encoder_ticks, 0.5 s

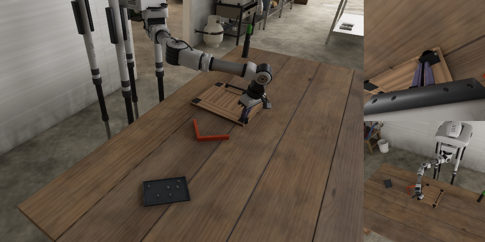R joints 43 89 -95 61 -81 95 37, 835 -128 30, -20 6 -98, -32 -95 0, 5. Torso joints 568. Base. Camera 1105 -1033 672, -45 66 -60, 83 56 0
2536,3061,966,2740,1121,3127,2467,5,568,0,0,2048

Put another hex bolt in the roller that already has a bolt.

2550,3055,972,2745,1137,3114,2581,5,567,0,0,2048
